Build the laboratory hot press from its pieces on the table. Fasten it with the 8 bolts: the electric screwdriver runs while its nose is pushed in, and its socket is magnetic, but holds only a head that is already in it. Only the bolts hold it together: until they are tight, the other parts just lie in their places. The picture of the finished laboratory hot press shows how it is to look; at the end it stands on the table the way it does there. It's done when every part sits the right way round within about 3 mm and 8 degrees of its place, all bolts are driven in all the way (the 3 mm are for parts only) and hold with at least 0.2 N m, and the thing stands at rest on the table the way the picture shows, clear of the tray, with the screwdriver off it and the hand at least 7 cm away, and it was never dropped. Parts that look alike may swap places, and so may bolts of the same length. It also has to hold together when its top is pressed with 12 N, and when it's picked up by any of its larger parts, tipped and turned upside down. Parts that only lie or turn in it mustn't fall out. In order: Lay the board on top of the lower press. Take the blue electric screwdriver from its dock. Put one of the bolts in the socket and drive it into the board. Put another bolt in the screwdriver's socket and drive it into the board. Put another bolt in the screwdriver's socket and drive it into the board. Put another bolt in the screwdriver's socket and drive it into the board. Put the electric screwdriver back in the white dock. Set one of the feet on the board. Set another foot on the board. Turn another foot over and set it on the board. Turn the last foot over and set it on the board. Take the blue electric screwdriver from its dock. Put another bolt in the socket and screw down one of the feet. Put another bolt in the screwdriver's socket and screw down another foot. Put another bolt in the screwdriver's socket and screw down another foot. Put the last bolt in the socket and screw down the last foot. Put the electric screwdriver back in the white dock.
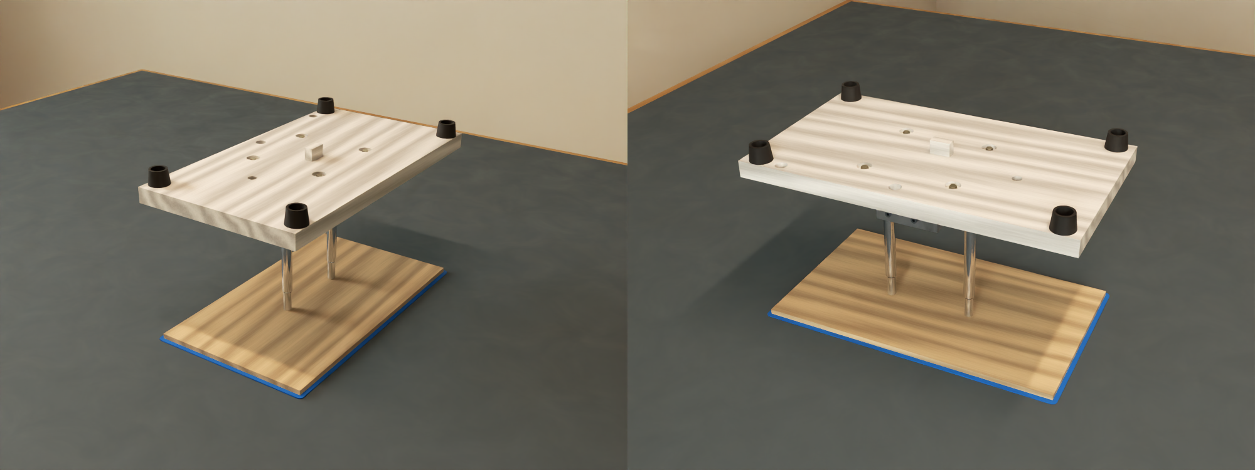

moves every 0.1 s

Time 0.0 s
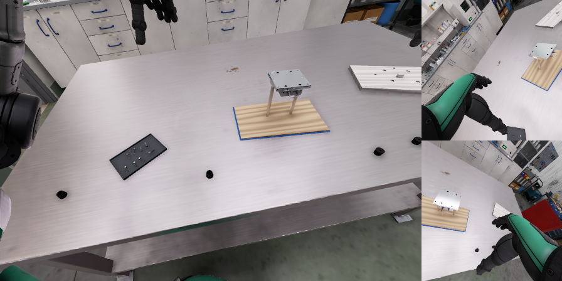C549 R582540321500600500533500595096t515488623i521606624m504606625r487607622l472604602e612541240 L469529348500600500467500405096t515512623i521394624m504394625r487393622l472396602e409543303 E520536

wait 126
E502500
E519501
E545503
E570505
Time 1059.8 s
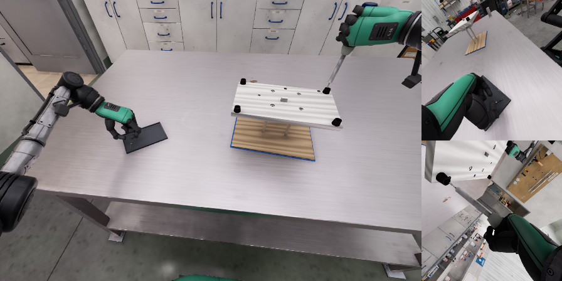C549 R589543387505510599401515503000t535564603i520539566m506537566r490533562l478533558e605562263 L427615354504598482400502491004t518467607i518440608m506456574r490460566l478460559e406572282 E507539

Rr499509495
hold
R501500499
R502501499
R502503499r500508494
R501503499
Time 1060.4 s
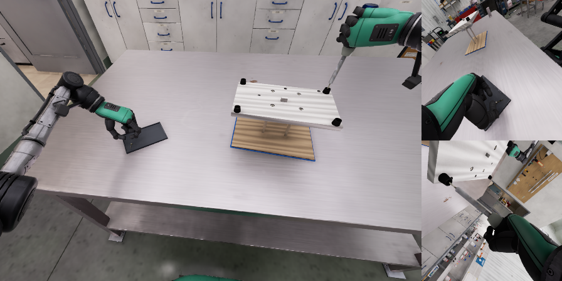C549 R590544387505510599401515503000t535564603i520539566m506537566r491534562l478533558e605563262 L427615354504598482400502491004t518467607i518440608m506456574r490460566l478460559e406572282 E507539

R501503500
R500503500
R500503499m499509495
Ri501507491l501509490
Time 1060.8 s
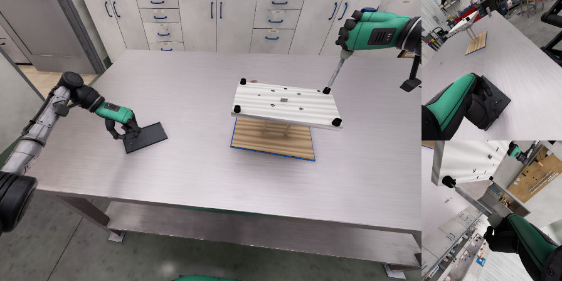C549 R590546387505510599401515503000t535564603i520539566m506537566r491534562l478533558e604563262 L427615354504598482400502491004t518467607i518440608m506456574r490460566l478460559e406572282 E507539

R500499499l500508490
hold
R499500500r499509495
Rl501507490
R500500499
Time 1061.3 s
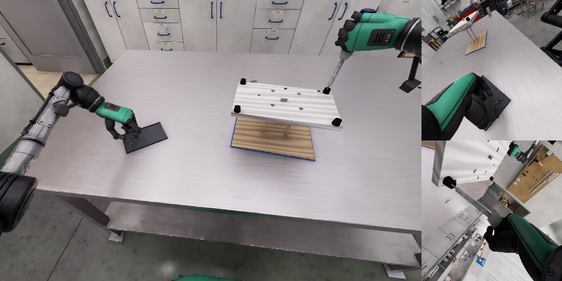C549 R590546387505510599401515503000t535564603i521539566m505537566r491534562l478533558e604564262 L427615354504598482400502491004t518467607i518440608m506456574r490460566l478460559e406572282 E507539

R500500499
hold
R500500500
hold
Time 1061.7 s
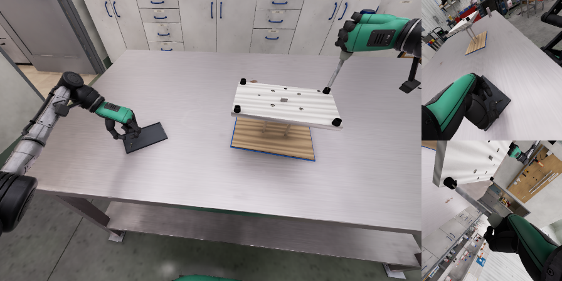C549 R590547387505510599401515503000t535564603i521539566m505537566r491534562l478533558e604564262 L427615354504598482400502491004t518467607i518440608m506456574r490460566l478460559e406572282 E507539

R500501499
R500501500r498508494
hold
Ri500508491
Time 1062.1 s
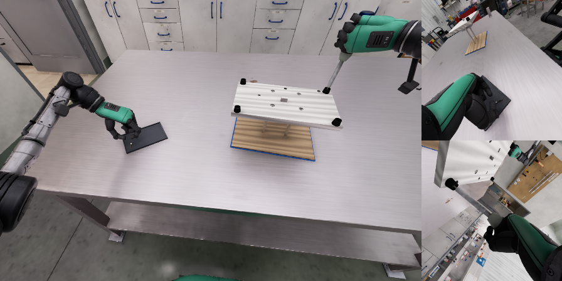C549 R590547387505510599401515503000t535564603i521539566m505537566r490533562l478533558e604564262 L427615354504598482400502491004t518467607i518440608m506456574r490460566l478460559e406572282 E507539

R501500500l500507490
R501501500
R500502500
R500502500r499509495
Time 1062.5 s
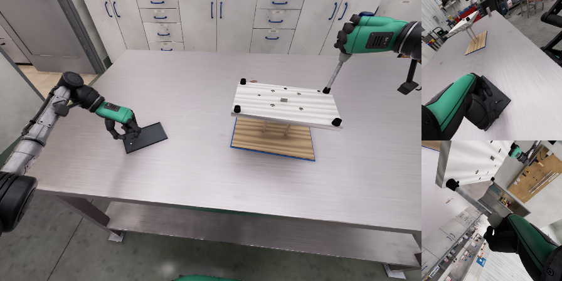C549 R590548388505510599401515503000t535564603i520539566m505537566r490533562l478533558e604564262 L427615354504598482400502491004t518467607i518440608m506456574r490460566l478460559e406572282 E507539

R500502500
hold
R499500499
R500500499
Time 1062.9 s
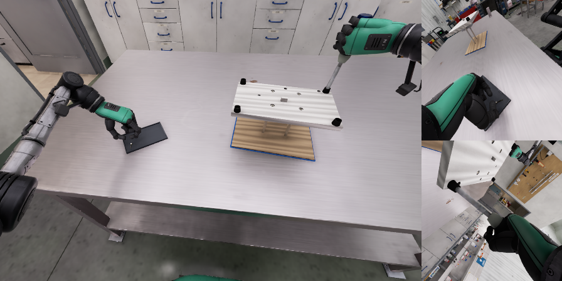C549 R590549388505510599401515503000t535564603i520539566m505537566r490534562l478533558e604564262 L427615354504598482400502491004t518467607i518440608m506456574r490460566l478460559e406572282 E507539

hold
Rr500509494
Rm500508495
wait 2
Ri500507490
hold
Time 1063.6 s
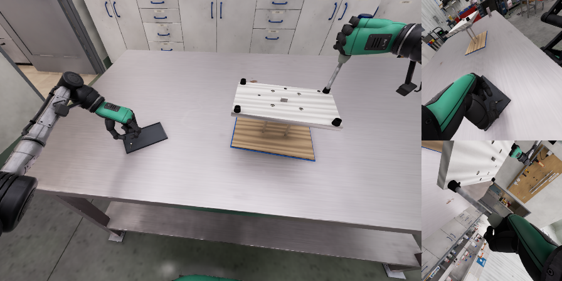C549 R590549388505510599401515503000t535564603i520539566m506537566r491534562l478533558e604564262 L427615354504598482400502491004t518467607i518440608m506456574r490460566l478460559e406572282 E507539

hold
hold
Rr498508495
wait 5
Rl501508491
Rm500509495r500509494
hold
hold
hold
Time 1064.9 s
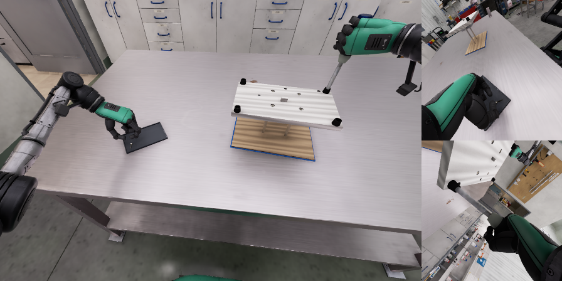C549 R590549388505511599401515503000t535564603i520539566m506537566r491534562l478533559e604564262 L427615354504598482400502491004t518467607i518440608m506456574r490460566l478460559e406572282 E507539

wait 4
Rl500507490
hold
R499501500r498508495
R499502500
